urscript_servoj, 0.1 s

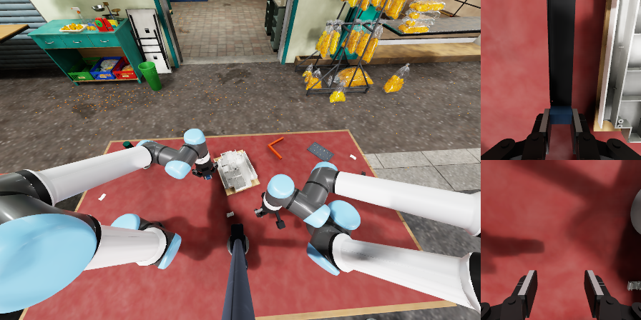R joints 50 -27 146 120 89 33, 114 -139 113, -1 2 -100, -30 95 2, 50. L joints 25 -6 132 122 88 -138, 324 140 111, -6 -2 -100, 30 -95 0, 20. Camera -89 -5 852, 56 -4 -83, -6 -100 0
servoj([0.8787, -0.4762, 2.5520, 2.0883, 1.5592, 0.5715]) # right
rq_move(105) # right
servoj([0.4366, -0.1117, 2.3052, 2.1367, 1.5374, -2.4045]) # left
rq_move(196) # left

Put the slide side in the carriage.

servoj([0.8760, -0.4936, 2.5498, 2.0551, 1.5670, 0.5689]) # right
servoj([0.5585, -0.0406, 2.2483, 2.1736, 1.5281, -2.2786]) # left
rq_move(255) # left
